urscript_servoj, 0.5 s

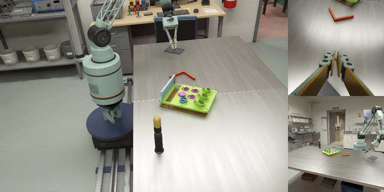R joints 26 36 124 -49 52 -19, 423 -412 853, -51 -42 -75, -59 80 -5, 6. Torso joints 6. Base. Camera -1257 -1310 1708, 66 49 -57, 55 -83 -9
servoj([0.4473, 0.6286, 2.1578, -0.8550, 0.9108, -0.3346])
rq_move(246)
set_torso([0.006])
set_base([0.000, 0.000, 0.0000])

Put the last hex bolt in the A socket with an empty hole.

servoj([0.7223, 0.5451, 2.1958, -0.8348, 0.7588, -0.4473])
rq_move(247)
set_base([0.000, 0.000, -0.0002])
